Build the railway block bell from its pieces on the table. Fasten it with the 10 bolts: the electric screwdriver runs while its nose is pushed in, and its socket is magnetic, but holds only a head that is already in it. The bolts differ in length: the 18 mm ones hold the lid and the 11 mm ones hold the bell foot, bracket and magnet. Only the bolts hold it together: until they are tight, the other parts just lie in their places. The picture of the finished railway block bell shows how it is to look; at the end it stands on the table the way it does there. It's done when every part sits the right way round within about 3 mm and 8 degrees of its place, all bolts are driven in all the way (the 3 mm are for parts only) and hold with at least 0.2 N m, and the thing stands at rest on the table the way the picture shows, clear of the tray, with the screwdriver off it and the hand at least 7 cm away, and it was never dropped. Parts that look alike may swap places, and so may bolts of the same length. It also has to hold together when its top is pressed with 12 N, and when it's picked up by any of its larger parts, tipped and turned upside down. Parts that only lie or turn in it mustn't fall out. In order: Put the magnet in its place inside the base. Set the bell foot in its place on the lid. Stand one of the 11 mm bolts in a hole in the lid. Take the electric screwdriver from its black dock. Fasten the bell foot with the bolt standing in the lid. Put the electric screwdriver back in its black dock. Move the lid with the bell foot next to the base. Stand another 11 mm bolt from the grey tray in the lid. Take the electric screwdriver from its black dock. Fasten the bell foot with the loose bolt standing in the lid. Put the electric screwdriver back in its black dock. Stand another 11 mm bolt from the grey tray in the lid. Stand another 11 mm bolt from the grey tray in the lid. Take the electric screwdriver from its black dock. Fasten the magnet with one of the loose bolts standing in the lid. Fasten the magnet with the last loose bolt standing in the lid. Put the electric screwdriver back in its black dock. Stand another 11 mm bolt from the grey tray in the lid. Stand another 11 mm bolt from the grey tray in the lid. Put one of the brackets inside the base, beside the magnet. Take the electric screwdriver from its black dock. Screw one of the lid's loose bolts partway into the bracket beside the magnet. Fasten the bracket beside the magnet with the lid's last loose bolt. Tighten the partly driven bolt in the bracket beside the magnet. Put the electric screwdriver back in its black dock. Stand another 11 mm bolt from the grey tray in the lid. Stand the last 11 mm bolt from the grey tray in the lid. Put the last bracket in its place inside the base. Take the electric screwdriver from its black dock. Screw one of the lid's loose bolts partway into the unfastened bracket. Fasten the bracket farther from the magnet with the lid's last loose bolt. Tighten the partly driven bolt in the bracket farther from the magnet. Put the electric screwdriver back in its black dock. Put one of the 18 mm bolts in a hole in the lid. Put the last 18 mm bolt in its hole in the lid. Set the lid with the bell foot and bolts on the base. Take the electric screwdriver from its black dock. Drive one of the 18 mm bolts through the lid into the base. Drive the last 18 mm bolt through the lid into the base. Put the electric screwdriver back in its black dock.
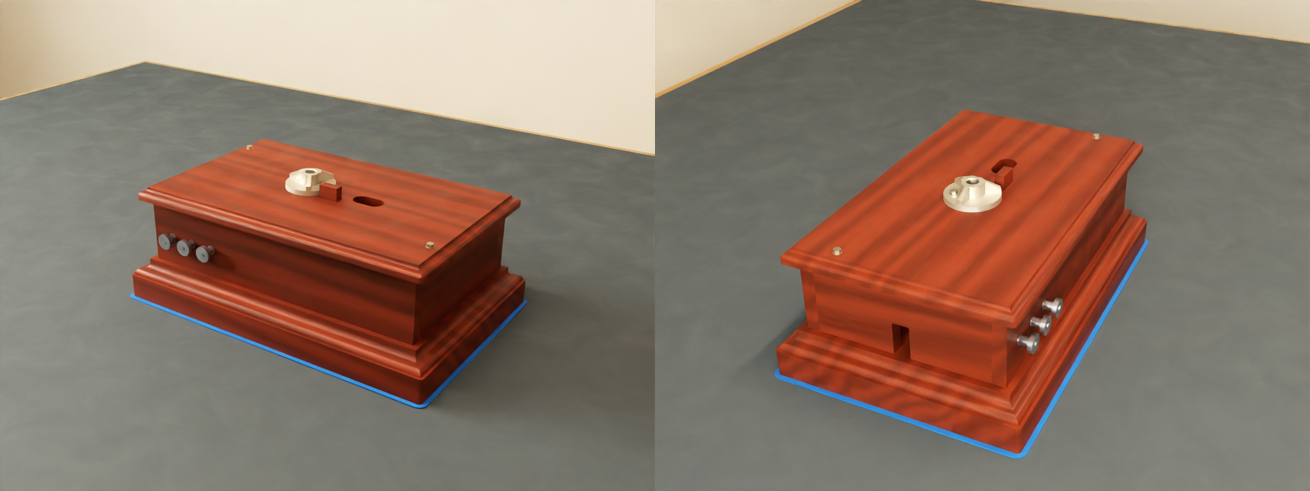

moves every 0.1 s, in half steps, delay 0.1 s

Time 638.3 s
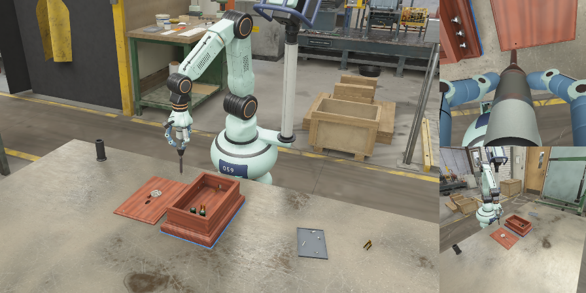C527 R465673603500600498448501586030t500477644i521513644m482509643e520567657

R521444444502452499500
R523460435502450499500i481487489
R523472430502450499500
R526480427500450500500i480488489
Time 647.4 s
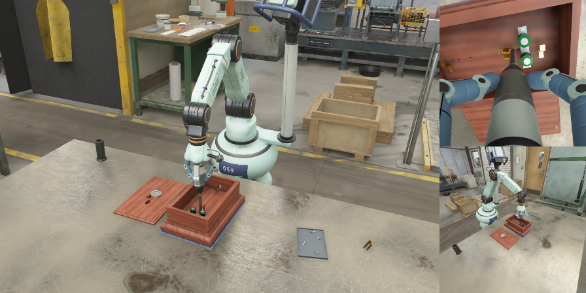C527 R485682546502600500409502458030t500476644i521513644m482509643e508583621

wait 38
R500502500
R500504500
R500506500
R500508500
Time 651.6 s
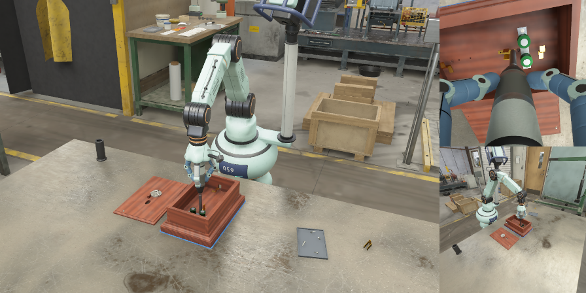C527 R485682545502600500409502458030t500477644i521513644m482509643e508583621

R500508500
hold
R500508500
hold
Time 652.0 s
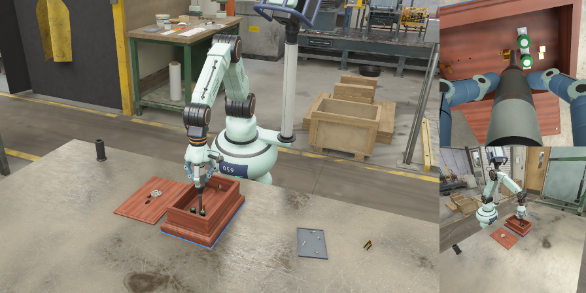C527 R485683545502600500409502458030t500477644i521512644m482509643e508583621

R500508500
Rm515492492
R500508500
hold
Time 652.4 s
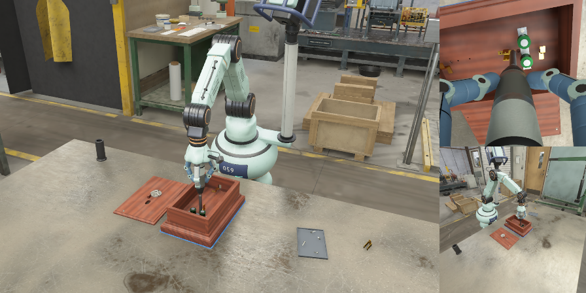C527 R485683545502600500409502458030t500477644i521512644m482509643e508583621

R500508500
hold
hold
hold
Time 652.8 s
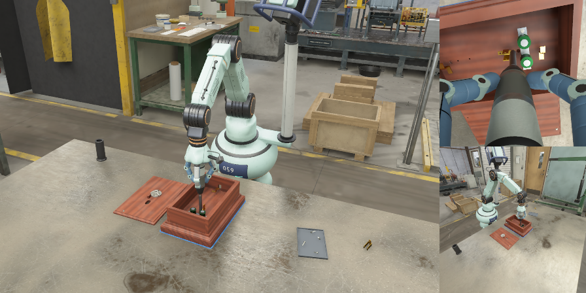C527 R485683545502600500409502458030t500477644i521512644m482509643e508583620

hold
hold
R500504500
R498496501
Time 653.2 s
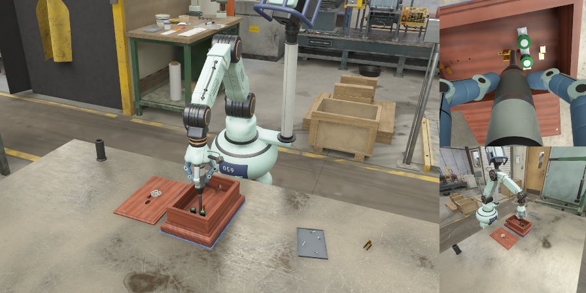C527 R485683545502600500409502458030t500477644i521512644m482509643e508583621

R497484504
R497474504
R497466504m516492491
R496474504
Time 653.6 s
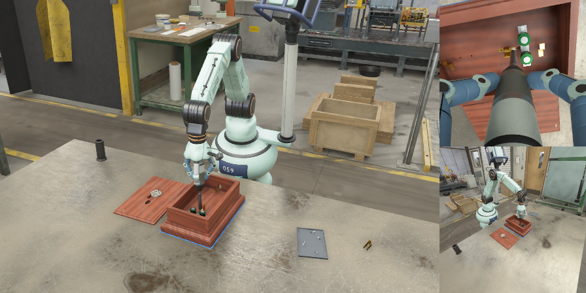C527 R485678546502600500409502458030t500476644i521513644m482509643e509582623

R496484502
hold
hold
hold
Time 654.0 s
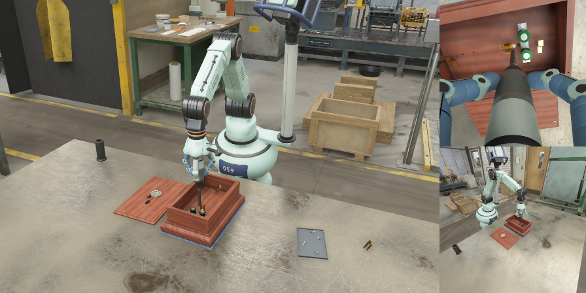C527 R484677546502600500409502458030t500476644i521513644m482509643e509582623

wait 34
R498490501
R498472501
R491454500500502500500
R470444504500508500500
R447442506500514500500
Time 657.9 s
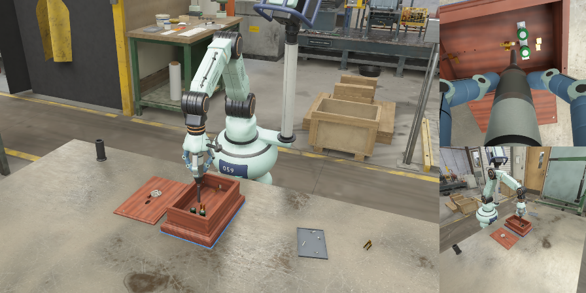C527 R483670546502600500409502459030t500476644i521513644m482509643e508580625

R428450509500516500500
R418458510500516500500
R412464513500518500500
R413472515501518502500
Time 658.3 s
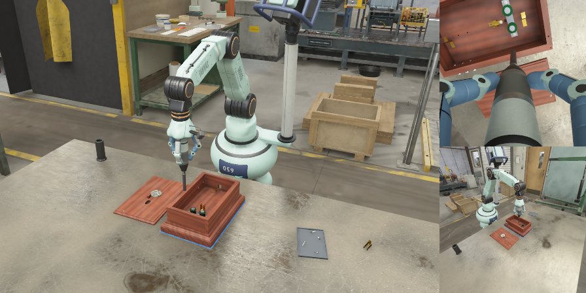C527 R466659548502600499404502471030t500476644i521513644m482509643e503582625

R411482514501520502500
R408492513501520502500
R408506513501520502500i481487489
R408518513498520501500
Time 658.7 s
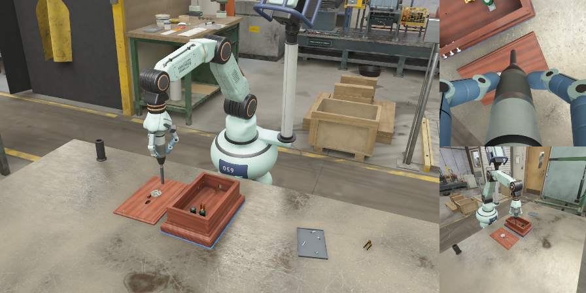C527 R446656551502600500401502486030t500476644i521513644m482509643e494587622

R412532513498520501500
R419542512501520502500
R428552512501518502500
R432556512501516502500
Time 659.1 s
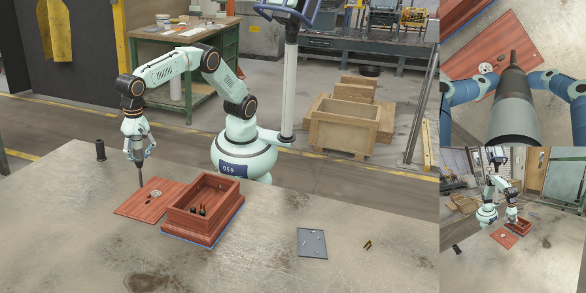C527 R428665554502600500400502501030t500476644i521512644m482509643e483596619

R440554510499514503500
R451552505498510501500
R464546505500508500500
R473540505500508500500
